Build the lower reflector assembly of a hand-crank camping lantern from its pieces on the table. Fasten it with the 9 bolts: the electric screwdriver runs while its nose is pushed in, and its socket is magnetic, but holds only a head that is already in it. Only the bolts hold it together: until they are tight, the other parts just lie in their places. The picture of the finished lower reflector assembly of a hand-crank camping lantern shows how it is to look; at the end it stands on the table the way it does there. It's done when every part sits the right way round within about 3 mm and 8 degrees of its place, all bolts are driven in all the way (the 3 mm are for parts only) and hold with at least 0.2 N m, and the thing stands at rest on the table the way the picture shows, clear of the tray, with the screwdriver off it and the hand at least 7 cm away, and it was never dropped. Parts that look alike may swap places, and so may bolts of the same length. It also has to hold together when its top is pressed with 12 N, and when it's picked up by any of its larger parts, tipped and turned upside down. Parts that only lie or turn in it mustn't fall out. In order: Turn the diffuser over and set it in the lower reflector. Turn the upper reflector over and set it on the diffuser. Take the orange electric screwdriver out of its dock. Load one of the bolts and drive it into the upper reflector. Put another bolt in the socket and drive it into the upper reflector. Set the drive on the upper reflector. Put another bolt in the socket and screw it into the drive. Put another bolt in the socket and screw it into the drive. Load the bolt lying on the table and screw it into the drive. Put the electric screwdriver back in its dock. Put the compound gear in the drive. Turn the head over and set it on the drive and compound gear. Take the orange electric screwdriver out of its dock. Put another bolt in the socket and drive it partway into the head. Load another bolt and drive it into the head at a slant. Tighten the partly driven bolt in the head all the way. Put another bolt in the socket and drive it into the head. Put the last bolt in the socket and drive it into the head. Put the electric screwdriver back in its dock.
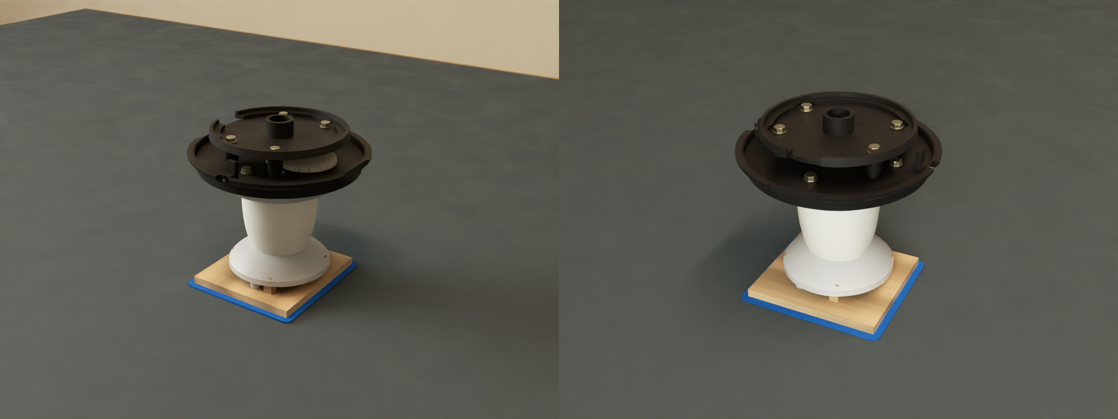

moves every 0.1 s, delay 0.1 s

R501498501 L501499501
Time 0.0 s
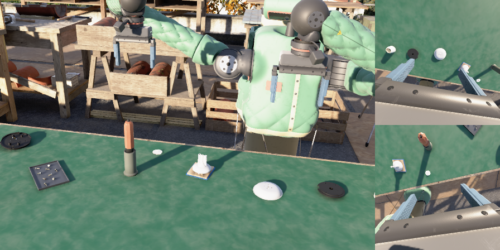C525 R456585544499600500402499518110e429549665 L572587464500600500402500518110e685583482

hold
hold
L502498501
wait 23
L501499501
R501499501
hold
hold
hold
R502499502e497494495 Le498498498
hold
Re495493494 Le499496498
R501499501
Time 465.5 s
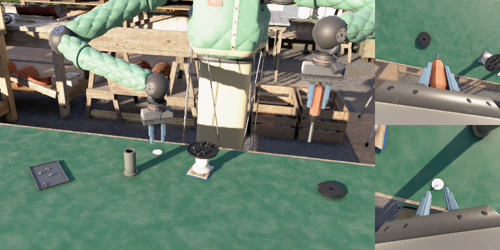C525 R475659541499600500406499466030e377580616 L597600492500600500402500519029e703530561

R499517498
R499509500e505502497
R499503500
hold
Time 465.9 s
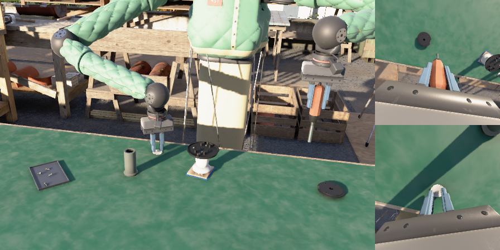C525 R474664540499600500406499466019e378581616 L597600492500600500402501519029e703529561

hold
hold
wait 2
R500500501
R500502501
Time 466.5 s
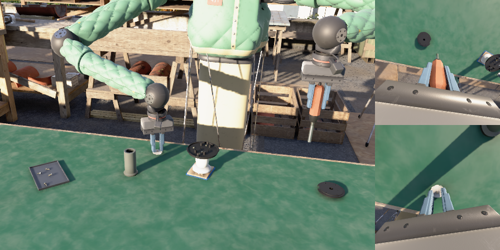C525 R475664540499600500406499466019e378582616 L597600492500600500402500519029e703530561

R500503501
R500502501
R500502501
R499499501
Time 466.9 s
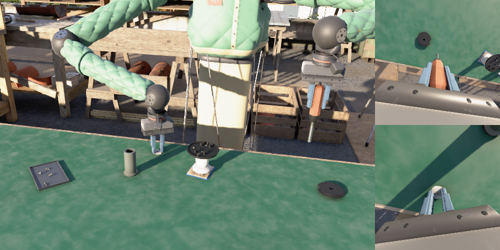C525 R475665540499600500406499466019e378582616 L597600492500600500402500519029e703530561

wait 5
R500499501500500500488
hold
hold
hold
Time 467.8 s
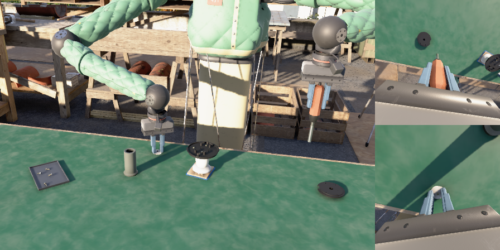C525 R475665540499600500406499466019e378582616 L597600492500600500402500519029e703530561

hold
hold
hold
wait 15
R500497501
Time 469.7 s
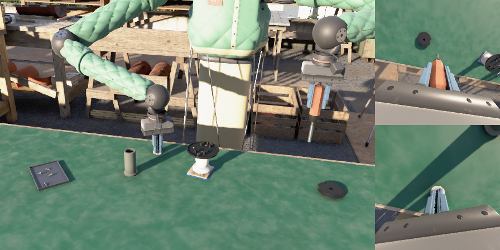C525 R475665540499600500406499466005e378582616 L597600492500600500402500519029e703530561

R500493501
R501486500
R504478499
R510472497500498500500
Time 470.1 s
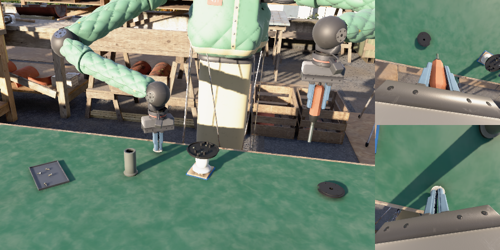C525 R476660540499600500406499466005e378581615 L597600492500600500402500519029e703530561

R516467493500497500500
R523465488500496500500
R529467485500495500500e518494468
R534469483500494499500
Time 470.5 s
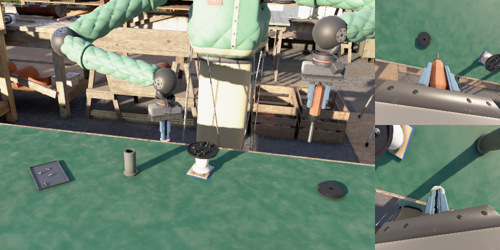C525 R486646535499600500408499461005e383578605 L597600492500600500402500518029e703530561

R534472483500494500500
R537474482500494500500
R538477481500494500500
R538482481500494500500
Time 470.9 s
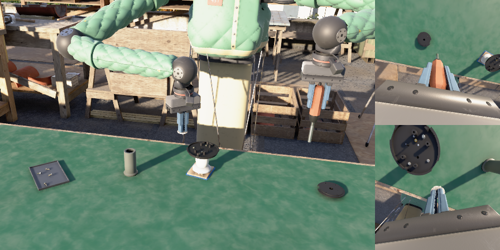C525 R501635526499600500412499452005e394577590 L597600492500600500402500519029e703530561

R540487480499493500500e536498465
R539492480499493500500
R535496482500494499500
R526498487500496499500
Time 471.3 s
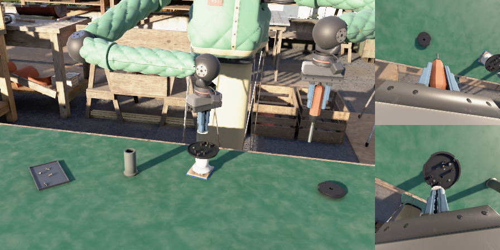C525 R518632516499600500417500444005e408576577 L597600492500600500402500519029e703530561

R516498493499497500500
R508499497
hold
hold
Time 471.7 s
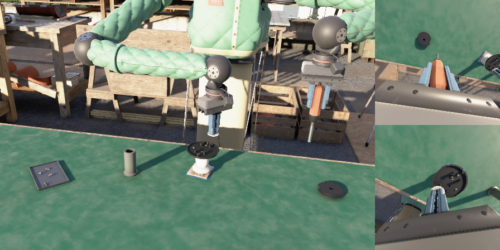C525 R523632514499600500419499442005e413577574 L597600492500600500402500519029e703530561

hold
hold
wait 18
R499499500
R497501496
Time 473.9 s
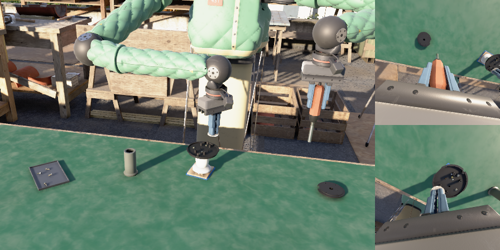C525 R523632514499600500419499442005e413577574 L597600492500600500402500519029e703530561

R495504492
R493509487
R492512486
R494512490
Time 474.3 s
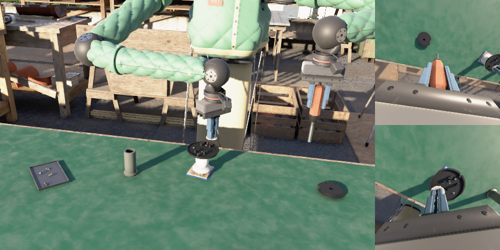C525 R521635509499600500419499442005e413578574 L597600492500600500402500519029e703530561

R496510495e506502498
R498507499
R499504501
hold
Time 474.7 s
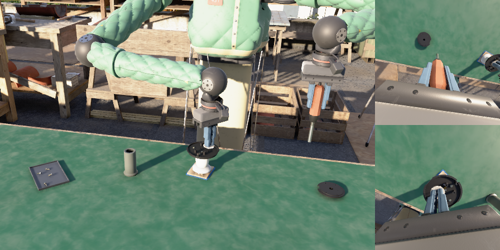C525 R520640507499600500419499442005e414578574 L597600492500600500402500519029e703529561

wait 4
R499499501
hold
R499500501
R499501501
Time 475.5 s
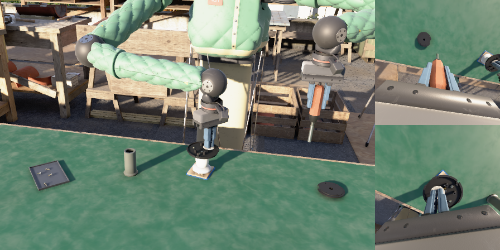C525 R520641507499600500419499442005e414578574 L597600492500600500402500519029e703529561

R499502502
R499503501
R499503501
R500503501
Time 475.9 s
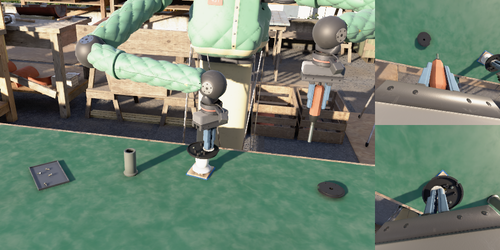C525 R519642507499600500419499442005e414579575 L597600492500600500402500519029e703529561

R500503501
R500503501
R500503501
R499498501
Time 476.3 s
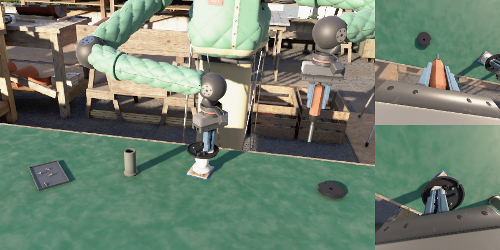C525 R519644507499600499419499442005e414580575 L597600492500600500402500519029e703529561

hold
R500499501
hold
hold
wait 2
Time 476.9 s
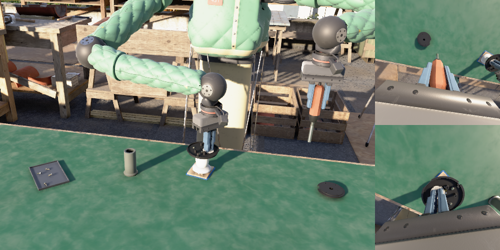C525 R519644507499600500419499442005e414580575 L597600492500600500402500519029e703529561

R500499501500495500500
R500499501500489500500
R500499501500485500500
R500498501500484500500
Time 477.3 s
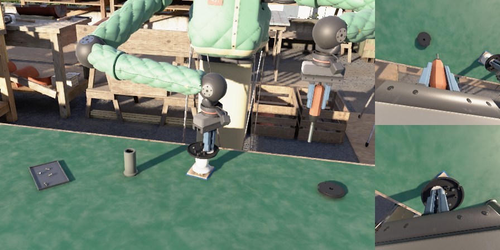C525 R519644507499600500428499431005e414579574 L597600492500600500402500519029e703529561

R499498501500484500500
R499499501500484499500
R499499501500484500500
R499499501500485500500
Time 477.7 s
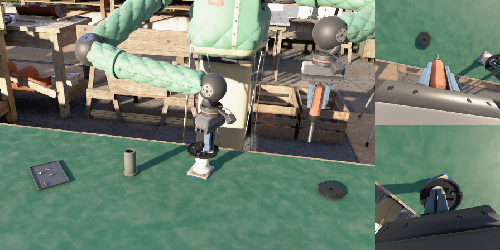C525 R520644506499600500447499415005e414577573 L597600492500600500402500518029e703529561

R500500501500489500500
R499502502500495500500
R499502502
R499502501
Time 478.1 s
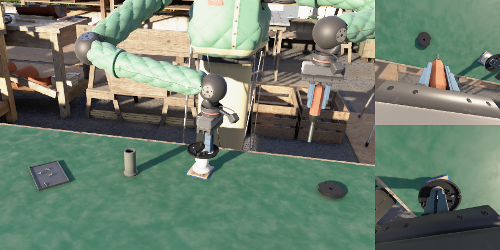C525 R520645506499600500456499410005e414576573 L597600492500600500402500519029e703529561

R499503501500500500500
R499499501
hold
hold
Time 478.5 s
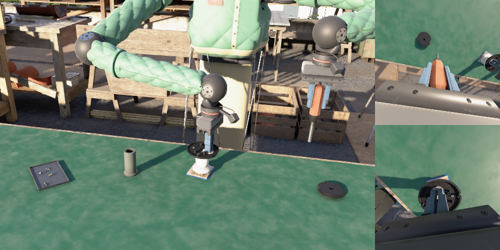C525 R520645506499600500456500410005e414576573 L597600492500600500402500519029e703530561

hold
hold
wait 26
R499499501500500500507
hold
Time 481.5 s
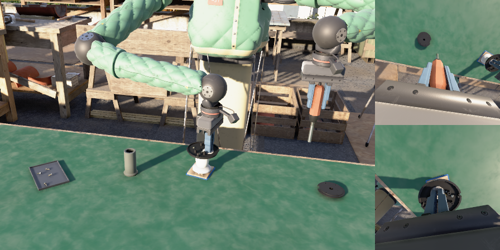C525 R520644506499600500456500410009e414576573 L597600492500600500402500519029e703529561

hold
R499496501 L495498502500501500500
R500492502 L489498503500503500500
R497484502 L479498503500506500500
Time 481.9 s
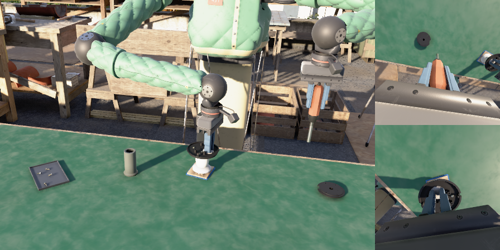C525 R520643506499600500456500410012e413576573 L595600492500600500402500521029e702530559

R493478503500502500500 L468498504500510500500
R483475505500504500500 L458499504500513500500
R473476509499507500500 L452501504500515500500e465504468
R464480512500510500500e473491516 L449502504500516500500
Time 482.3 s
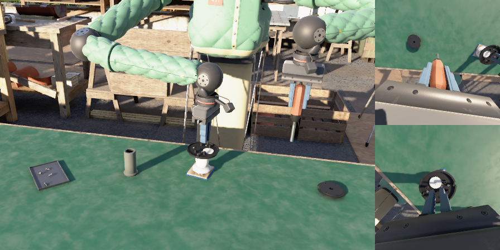C525 R513634508499600499450499413012e406572576 L578601494500600500408500538029e691531549

R456484515500511500500 L448500504499516500500
R451485516500512500500 L448499504499517500500
R451488518500513500500 L449499504500516500500
R451487518500513500500 L448499503500516501500e454504472
